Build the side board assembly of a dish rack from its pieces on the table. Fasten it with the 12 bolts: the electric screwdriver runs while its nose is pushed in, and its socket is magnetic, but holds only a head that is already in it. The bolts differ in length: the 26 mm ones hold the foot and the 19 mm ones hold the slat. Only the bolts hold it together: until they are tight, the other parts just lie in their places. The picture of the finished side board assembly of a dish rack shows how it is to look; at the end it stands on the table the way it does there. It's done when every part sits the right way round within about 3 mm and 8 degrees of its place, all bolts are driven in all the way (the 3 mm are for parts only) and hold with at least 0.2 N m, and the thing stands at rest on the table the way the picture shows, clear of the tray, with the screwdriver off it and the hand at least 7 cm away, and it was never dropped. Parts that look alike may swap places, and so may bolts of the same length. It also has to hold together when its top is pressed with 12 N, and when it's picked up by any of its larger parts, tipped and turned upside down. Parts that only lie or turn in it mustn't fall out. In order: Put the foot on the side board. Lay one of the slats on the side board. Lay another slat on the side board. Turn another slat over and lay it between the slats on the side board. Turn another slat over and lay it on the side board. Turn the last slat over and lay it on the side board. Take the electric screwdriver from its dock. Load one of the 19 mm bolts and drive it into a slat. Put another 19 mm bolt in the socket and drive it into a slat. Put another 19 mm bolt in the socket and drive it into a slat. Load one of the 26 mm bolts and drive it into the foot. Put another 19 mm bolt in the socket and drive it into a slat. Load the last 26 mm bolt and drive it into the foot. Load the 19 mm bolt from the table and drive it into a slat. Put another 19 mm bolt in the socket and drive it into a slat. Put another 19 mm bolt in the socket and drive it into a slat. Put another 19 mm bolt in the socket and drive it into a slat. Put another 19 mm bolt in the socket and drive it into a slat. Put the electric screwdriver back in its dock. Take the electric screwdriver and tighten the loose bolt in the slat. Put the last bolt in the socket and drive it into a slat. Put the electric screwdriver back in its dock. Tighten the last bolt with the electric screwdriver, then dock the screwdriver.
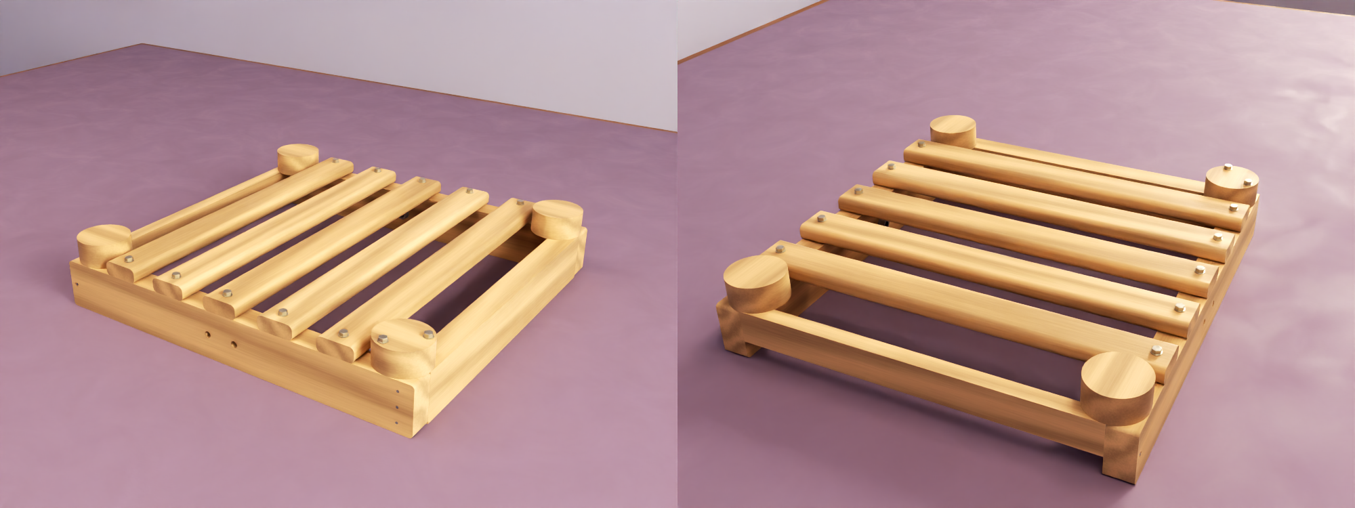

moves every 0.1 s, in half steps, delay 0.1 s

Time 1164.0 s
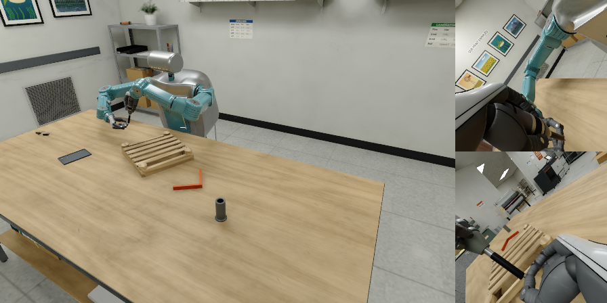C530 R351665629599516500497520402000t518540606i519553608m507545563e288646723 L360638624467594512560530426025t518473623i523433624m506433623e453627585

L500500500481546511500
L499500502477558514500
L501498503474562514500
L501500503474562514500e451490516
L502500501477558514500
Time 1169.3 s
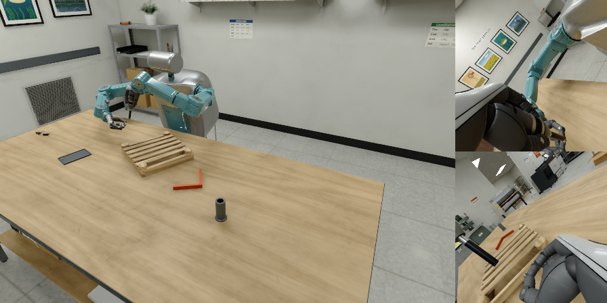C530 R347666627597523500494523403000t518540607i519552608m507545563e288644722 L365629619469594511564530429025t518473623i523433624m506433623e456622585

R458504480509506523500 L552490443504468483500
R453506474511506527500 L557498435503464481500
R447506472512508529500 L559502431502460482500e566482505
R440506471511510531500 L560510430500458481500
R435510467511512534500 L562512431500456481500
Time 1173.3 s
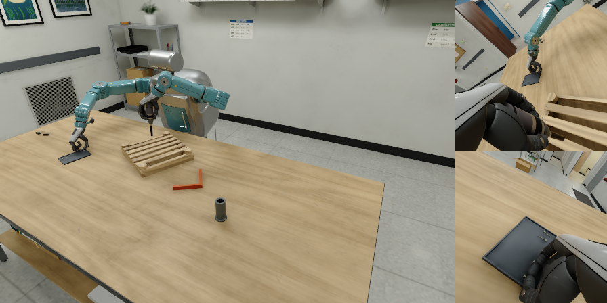C530 R290692598528596495434515427000t518538606i519554608m507545563e293630692 L399635580500600500600500499025t518473623i523433624m506433623e488616589

R495484504m500498507
R492474509m499500506
R485472516m500500502
R480476520m500500502
R483486515m500500502
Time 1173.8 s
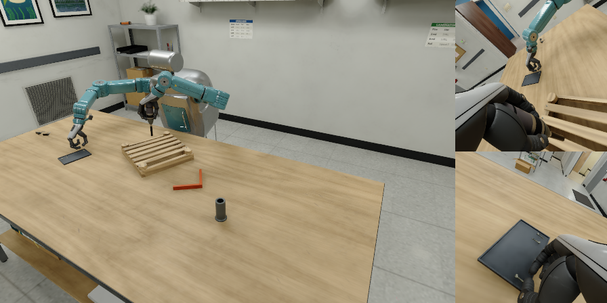C530 R287687601528596495434515427001t518535606i518559608m506543571e292629694 L399635580500600500600500499025t518473623i523433624m506433623e488616589

R494494506
R499498502m500500502
Rm500501502
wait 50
R500498500500498500500
R498494499500492500500
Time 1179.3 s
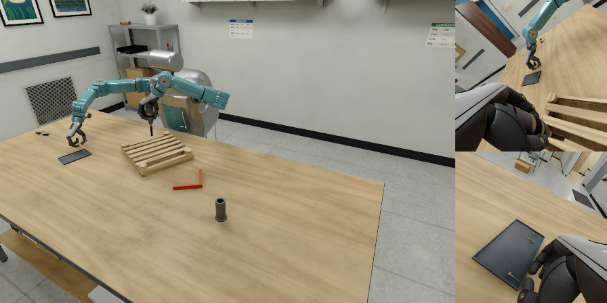C530 R286686602528596495434515427002t518535606i518559608m506544574e291628696 L399635580500600500600500499025t518473623i523433624m506433623e488616589

R496486499500482500500
R494482498500472500500
R492484497500468500500e503496492
R492490497500468500500
R494500498500474500500
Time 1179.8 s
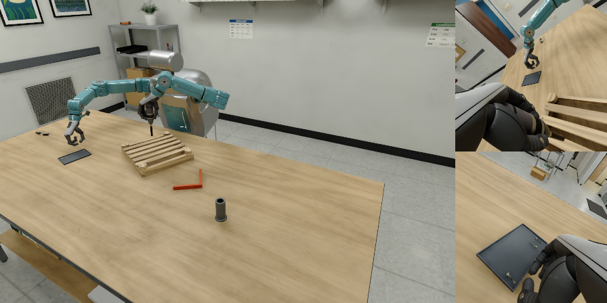C530 R285683602528596500448515416002t518535606i518559608m507544574e292628695 L399635580500600499600500499025t518473623i523433624m506433623e488616588

R497512501500482500500
R498516499 Lt502470488
R500516500500498500500
R500510500
hold
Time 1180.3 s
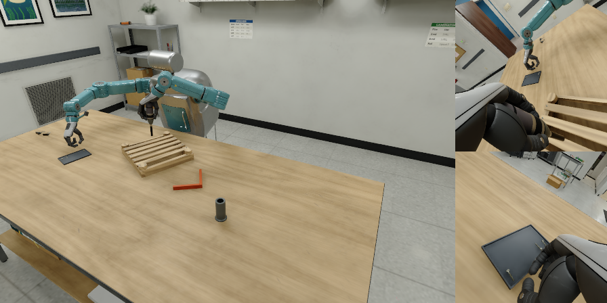C530 R284685602528596504461515409002t518535606i518559608m506544574e292630693 L399635580500600500600500499025t518473623i523433624m506433623e487616588

R500502500
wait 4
Lt501470488
hold
hold
hold
Li499517494
hold
Lm499515493
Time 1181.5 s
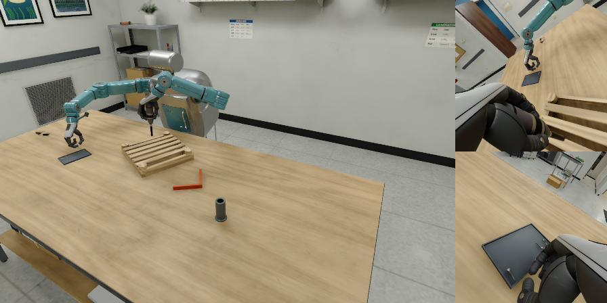C530 R284686602528596504461515409002t518535606i518559608m507544574e292630693 L399635580500600500600500499025t518473623i525433624m506433624e487616588

Li497516494
hold
hold
Lm501514494
hold
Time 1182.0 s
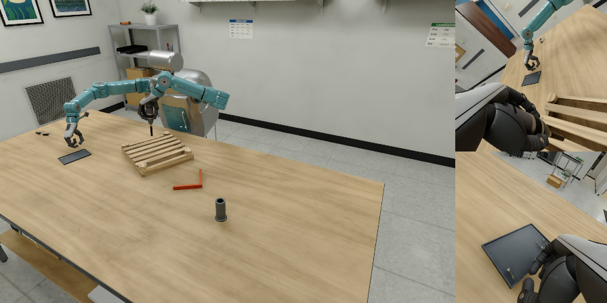C530 R284686602528596504461515409002t518535606i518559608m506544574e292630693 L399635580500600500600500499025t518473623i525433624m504433623e487616588

hold
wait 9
Lt502470488
hold
hold
hold
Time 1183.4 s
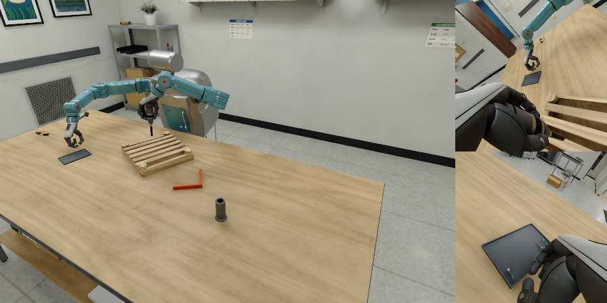C530 R284686602528596504461515409002t518535606i518559608m507544574e292630693 L399635580500600500600500499025t519473623i525433624m505433623e487616588

hold
hold
hold
hold
Li496517494
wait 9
Lt501470488
hold
hold
hold
hold
hold
hold
hold
R507504497
R513508494500502500500
R520514492
R521516490500502500500
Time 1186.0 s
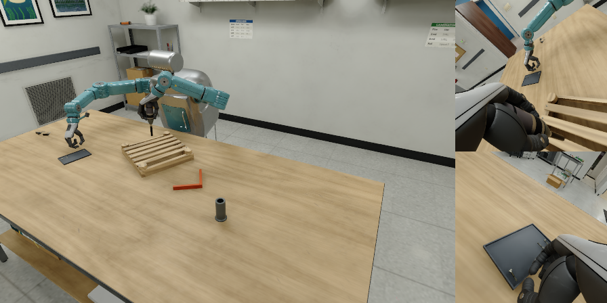C530 R285686601528596504460515410002t518535606i518559608m507544574e292631693 L399635580500600500600500499025t519473623i524433624m505433623e487616588

R517518492500504500500
R512518496
R506516499
R501514498
R500512500
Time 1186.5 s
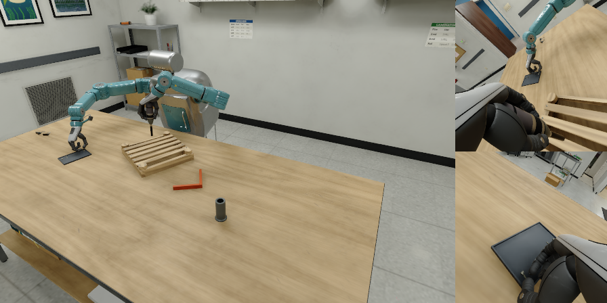C530 R289691600528596503458515410002t518535606i518559608m506544574e293632692 L399635580500600500600500499025t519473623i524433624m505433623e487616588

R502510501
hold
Lt500470488
Rt500501500
hold
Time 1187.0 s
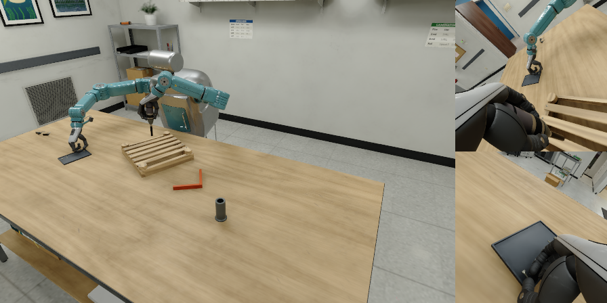C530 R289692599528596503458515410001t518535606i518559608m506544574e293633692 L399635580500600499600500499025t519473623i524433624m505433623e487616588

hold
hold
hold
Rt499500501
hold
hold
hold
Rt500499501
hold
hold
hold
Rt499498501i500499501
hold
hold
hold
Ri500501500
hold
Rt500499500
hold
R499506502t500498501
hold
hold
Ri499501501
hold
Ri499502501
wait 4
Lt501469488
hold
hold
Ri499502501
hold
Rt500499501
Ri499503501
hold
hold
hold
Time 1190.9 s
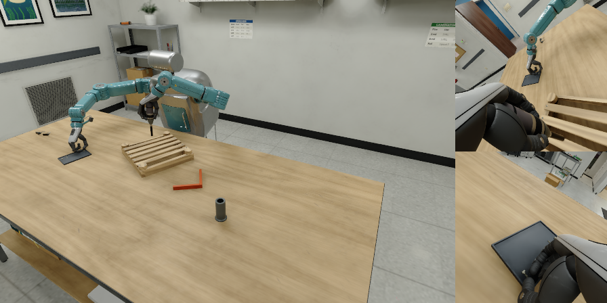C530 R289692599528596503458515410001t518535606i518559608m506544574e293633692 L399635580500600499600500499025t518473624i524433624m505433623e487616588

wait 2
Rt500499500
Rt500504500i501496500
hold
Ri501495500
Rt500502500i500496500
Rt500503500i500496500
Ri500497500
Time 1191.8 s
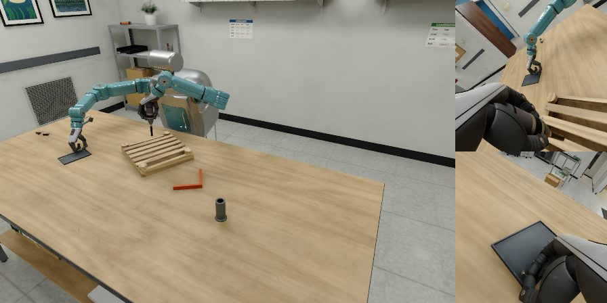C530 R289692599528596503458515410000t518539606i519554608m506544574e293633692 L399635580500600500600500499025t518473624i524433624m505433623e487616588

Rt500500499i500499500
Rt500502498i500497498m500500498
Rt501504497i501495497m500500497
R501506503i501496498m500500497
R501508503m500500497
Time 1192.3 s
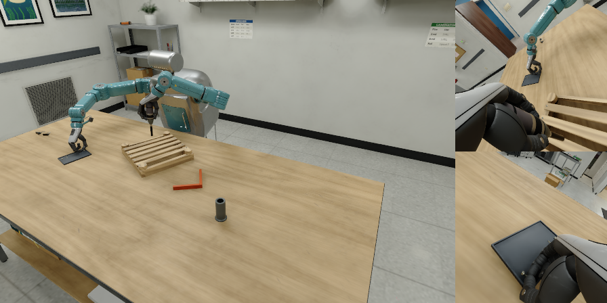C530 R289692599528596503458515410000t518540606i519553608m507544572e293633692 L399635580500600499600500499025t518473624i524433624m505433623e487616588

R502508501t500504498m500500497
R502504501m500500497
R502498501m500500497
R502490501501500498500m500500497
R502484501m500500497
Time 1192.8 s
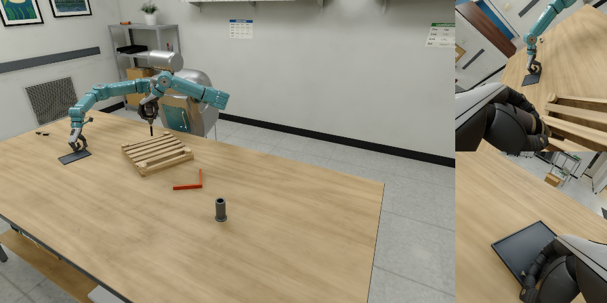C530 R289692599528596503458515410000t518540606i519552608m507544567e293633692 L399635580500600500600500499025t518473624i524433624m505433623e487616588

R500480500m500500497
R497478501m500500497
R497482501m500501498
R500490500
Rm500501499
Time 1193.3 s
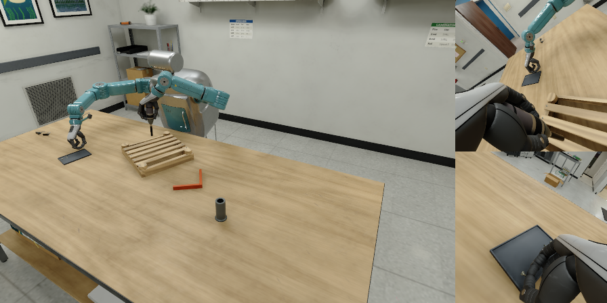C530 R289687599529596503458515410000t518540606i519552608m507545563e293631692 L399635580500600499600500499025t518473624i524433624m505433623e487616588

hold
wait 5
R502498501 L497496505501502503500
R502494501 L491492513501508503500
R505488503501500496500e499490504 L483488522501514506500m500514495
R510486507500498493500 L474484533502520508500
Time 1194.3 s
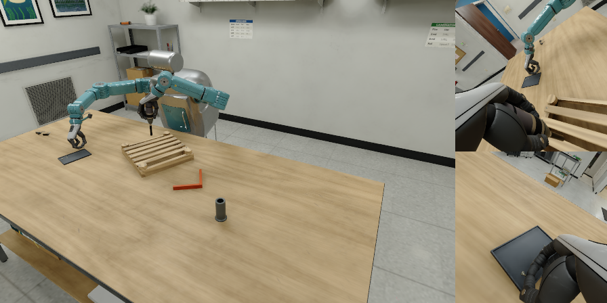C530 R289687599529596503458515410000t518540606i519552608m507545562e293631692 L398634581499600500600501497025t518473624i524433624m505433623e487616588

R518484509498498489500 L464480544502528511500
R526482512497498486500 L455476554503534514500
R531480518498496482500 L446472565502540518500
R539478521498496477500 L439470575501546520500e445500493
R544476524498496475500 L436474580500548522500
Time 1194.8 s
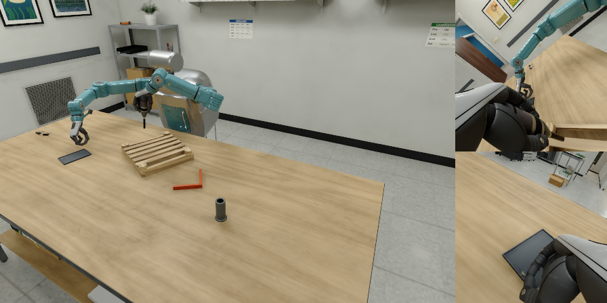C530 R295682602539592502462518409000t518540606i519552608m507545562e291630696 L388629594488599503595513470025t518473624i523433624m505433624e479617586

R549474527497496472500 L436482580500546522500
R556476532495496468500 L440494570499542521500
R562474533494494465500 L444502564498536518500e439514498
R571472537493494460500 L452508555497530515500
R577474536492494457500 L462512544498524513500
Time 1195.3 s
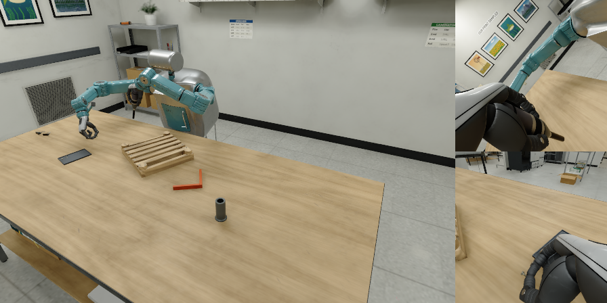C530 R310675610562579501471523407000t518540606i519552608m507545562e289632705 L371626614473596510571527436025t518473624i523433624m505433624e461620585

R579478537492494457500e494518542 L472514532499516509500
R575482539492494457500 L481516521498510506500
R571486537493494460500 L488514511
R567490532494496462500 L492510505
R562492529493496467500
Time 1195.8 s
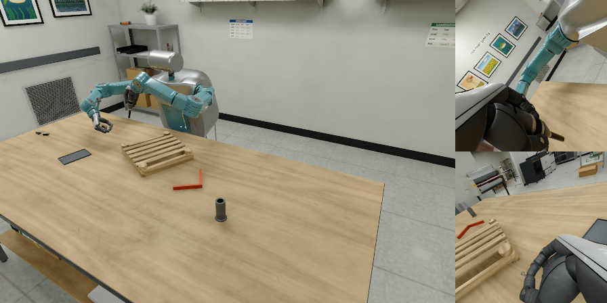C530 R331668620586550500485525404000t518540606i519552608m507545562e288638716 L363630622467594513560531426025t518473624i523433624m505433624e453624585

R556492527494496470500 L500500500
R550494526494498472500 Li498518493
R542496523495498478500
R536498519495498482500
R531500515497498483500
